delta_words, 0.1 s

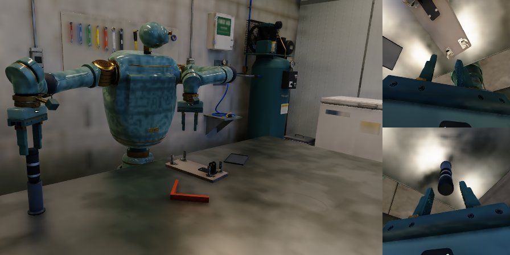R -451 246 787, -1 100 0, -5 0 -100, 55. L 2 266 1231, 0 100 0, -100 0 -3, 40. Base. Camera 447, 1 21 98, 100 -4 0

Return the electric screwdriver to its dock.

R right 1 up 32 tipaway 0 L right 0
